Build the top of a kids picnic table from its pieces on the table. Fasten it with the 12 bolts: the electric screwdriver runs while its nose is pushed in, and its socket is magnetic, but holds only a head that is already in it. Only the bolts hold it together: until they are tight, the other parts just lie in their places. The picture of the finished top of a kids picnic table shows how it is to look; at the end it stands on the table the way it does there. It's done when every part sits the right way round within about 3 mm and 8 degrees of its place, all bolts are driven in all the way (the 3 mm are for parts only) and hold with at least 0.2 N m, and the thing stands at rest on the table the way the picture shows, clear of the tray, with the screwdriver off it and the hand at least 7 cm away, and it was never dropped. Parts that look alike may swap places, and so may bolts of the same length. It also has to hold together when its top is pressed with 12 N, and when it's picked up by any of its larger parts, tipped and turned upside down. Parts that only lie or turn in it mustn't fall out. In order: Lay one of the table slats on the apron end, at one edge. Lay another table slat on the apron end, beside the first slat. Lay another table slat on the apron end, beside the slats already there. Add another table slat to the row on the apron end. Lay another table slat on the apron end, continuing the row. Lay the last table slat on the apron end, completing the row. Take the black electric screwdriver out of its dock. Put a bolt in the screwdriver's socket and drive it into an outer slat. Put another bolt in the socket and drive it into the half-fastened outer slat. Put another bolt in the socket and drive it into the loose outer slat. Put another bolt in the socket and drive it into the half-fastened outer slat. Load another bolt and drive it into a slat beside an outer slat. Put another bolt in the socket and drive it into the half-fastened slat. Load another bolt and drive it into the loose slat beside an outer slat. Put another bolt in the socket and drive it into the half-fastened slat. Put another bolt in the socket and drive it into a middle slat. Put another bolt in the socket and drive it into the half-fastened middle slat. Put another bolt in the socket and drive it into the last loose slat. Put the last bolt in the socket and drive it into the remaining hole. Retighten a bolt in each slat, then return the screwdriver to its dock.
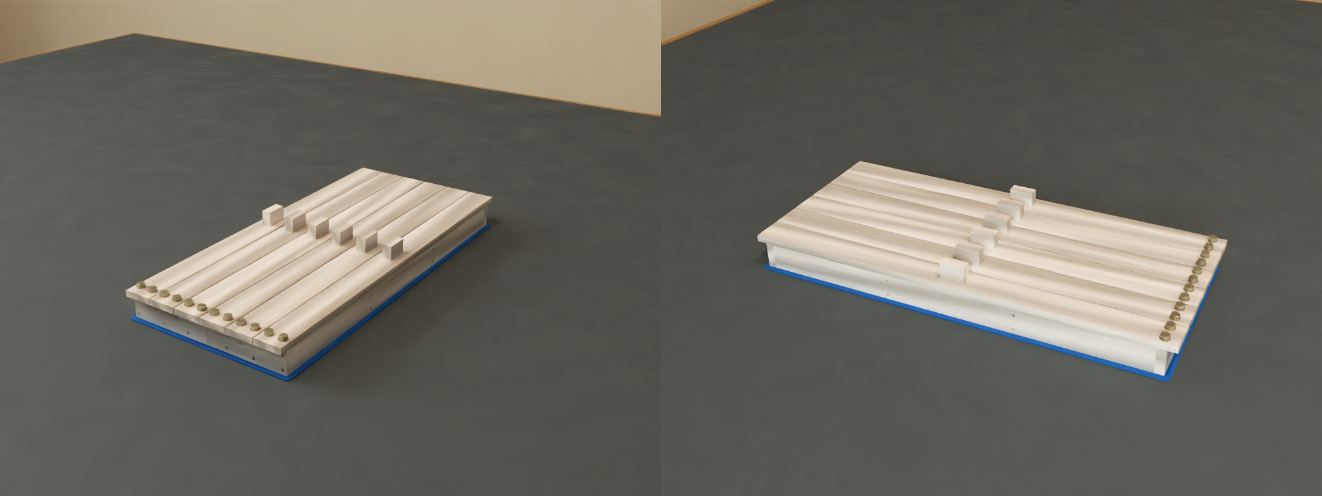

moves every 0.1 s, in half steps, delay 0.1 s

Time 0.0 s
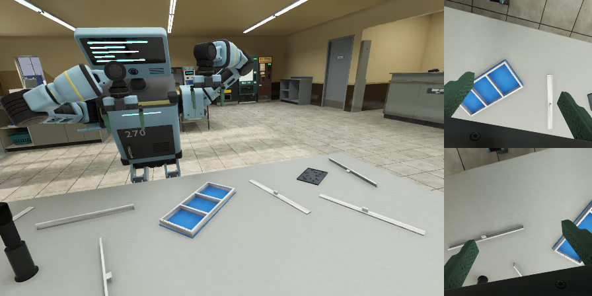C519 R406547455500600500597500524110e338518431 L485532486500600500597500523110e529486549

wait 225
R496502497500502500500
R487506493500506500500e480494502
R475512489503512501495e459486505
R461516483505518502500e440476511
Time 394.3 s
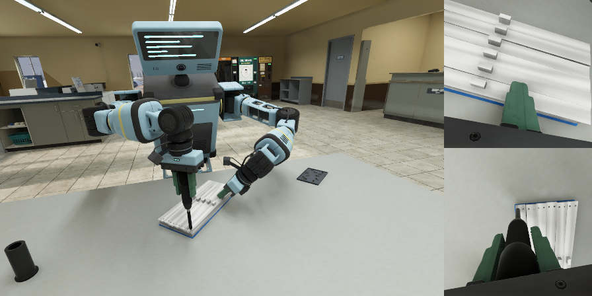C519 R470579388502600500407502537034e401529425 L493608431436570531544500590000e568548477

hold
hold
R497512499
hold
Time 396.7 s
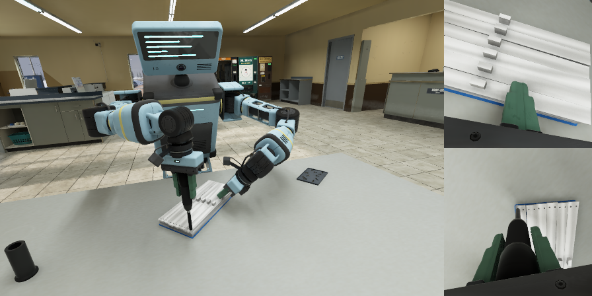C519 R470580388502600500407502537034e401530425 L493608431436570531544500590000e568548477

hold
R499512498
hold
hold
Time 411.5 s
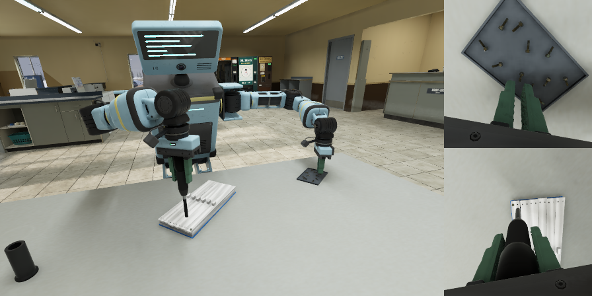C519 R468569390501600501407500537034e401528425 L609610476500600499519501598010e595535550

L498510501500524500500
L497512499500530500500
L500514500502530499500
L500512500500524500500
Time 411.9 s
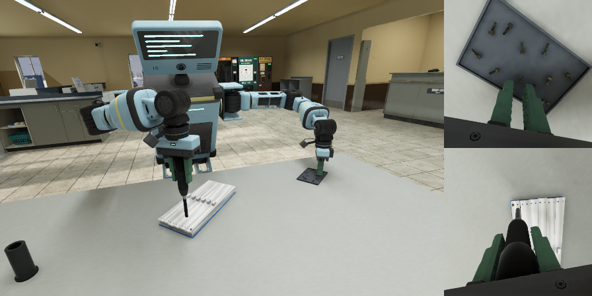C519 R468569390501600501407500537034e401528425 L609612476500600499537501593014e595535549

L500510500500514500500
L500508500500504500503
L500506500
L500506500500500500495
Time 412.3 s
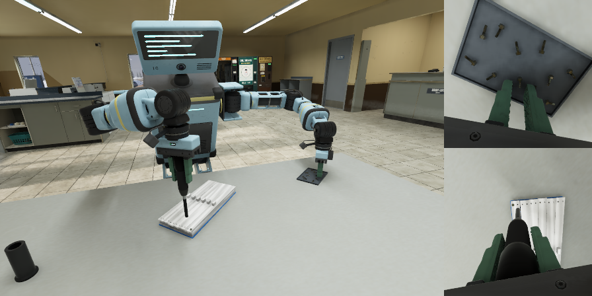C519 R468569390501600501407500537034e401528425 L609615476500600499545501589017e596535548

L500506500
L500506500
hold
hold
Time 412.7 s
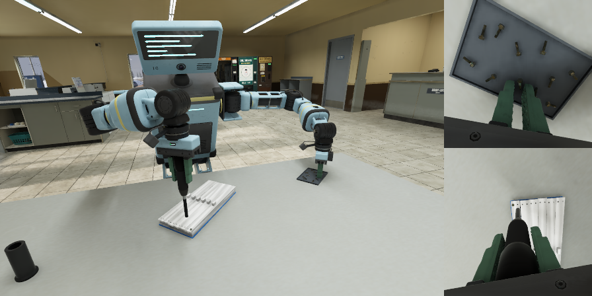C519 R468569390501600501407500537034e401528425 L609616476500600499545501589012e596535548

L501502502500500500488
hold
hold
hold
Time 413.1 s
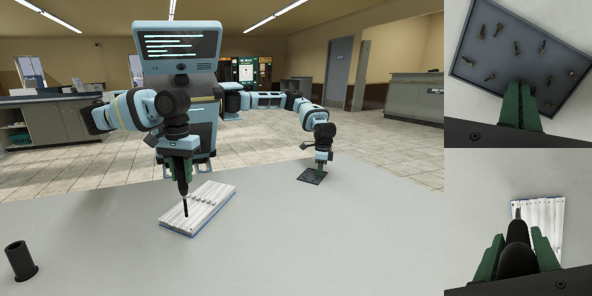C519 R468569390501600501407500537034e401528425 L609616476500600499545501589002e596535548

hold
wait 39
L499500498
L497490499
L496476497
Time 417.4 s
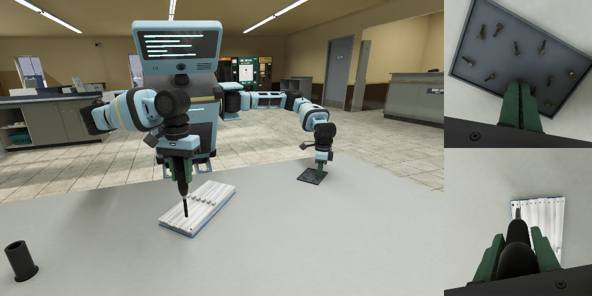C519 R468569390501600501407500537034e401528425 L609616476500600500545501589002e596535548

L485456494503500505500
L465442487506500510500
L438452475510500517500
L413474464513500527500
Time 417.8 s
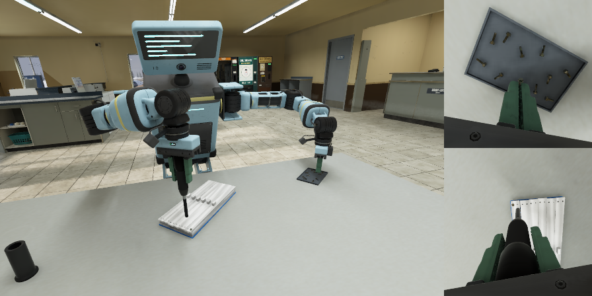C519 R468569390501600501407500537034e401528425 L605607475496600501545501589002e596535548

L400488457515500531500
L399492458518500531500e501502428
L396492458516500532500
L398490457515500531500
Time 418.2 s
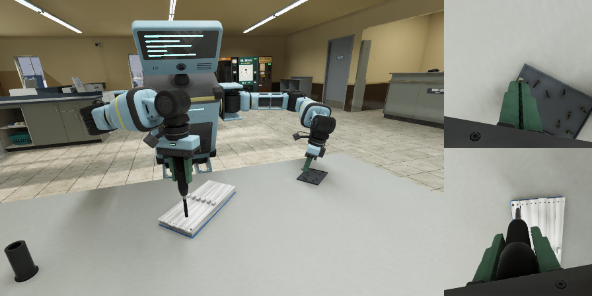C519 R468569390501600501407500537034e401528425 L584603466475596512545500589002e596535535

L397492459515500531500
L396492458515498531500
L399492458516498532500e482512427
L399492458516500532500
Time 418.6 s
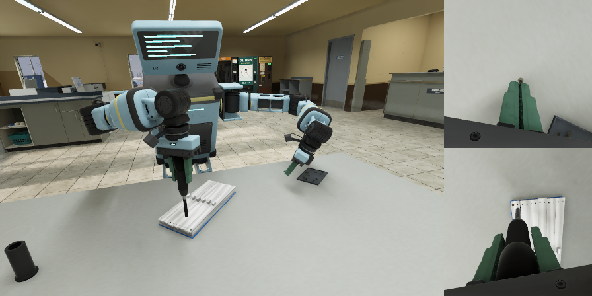C519 R468569390501600500407500537034e401528425 L562601457454586523544500590002e594538520

L400490457515500531500
L400490457515500531500
L400488457513498532500
R501498502 L400490457515498531500e460526433
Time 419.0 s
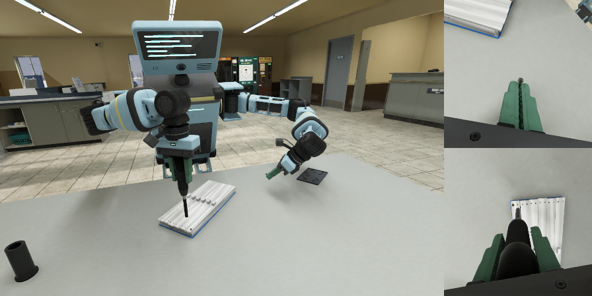C519 R468569390501600501407500537034e401528425 L540599448435569532545500589002e588542503

R503494510 L400490457515500531500
R505490520 L399488456515500531500
R507482542 L399488456515498531500
R512472562 L401488455516498532500
